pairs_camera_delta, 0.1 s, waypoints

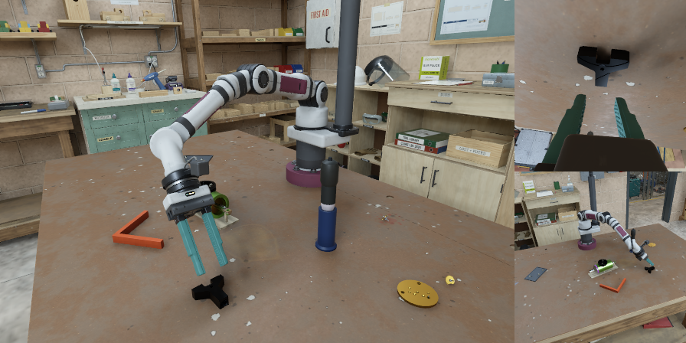R -82 162 546, 39 89 -23, 80 -20 57, 34. Camera 408, -3 -94 -35

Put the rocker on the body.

position x=+3 y=+16 z=+1
